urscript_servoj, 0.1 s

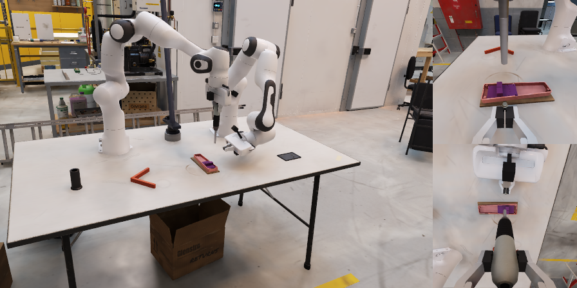R joints 51 5 -4 115 0 60 -44, 453 53 315, 0 -1 -100, 100 0 0, 30. L joints -20 31 29 138 83 63 15, 456 116 95, -8 -97 -23, -100 8 0, 2. Camera 1811 -701 746, -81 45 -37, 47 88 5
servoj([0.8851, 0.0850, -0.0755, 2.0064, 0.0058, 1.0552, -0.7639]) # right
rq_move(158) # right
servoj([-0.3572, 0.5411, 0.5042, 2.4170, 1.4483, 1.1006, 0.2668]) # left
rq_move(249) # left

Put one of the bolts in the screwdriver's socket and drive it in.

servoj([0.8994, 0.1625, -0.0528, 1.9034, 0.0112, 1.0720, -0.7302]) # right
rq_move(190) # right
rq_move(255) # left
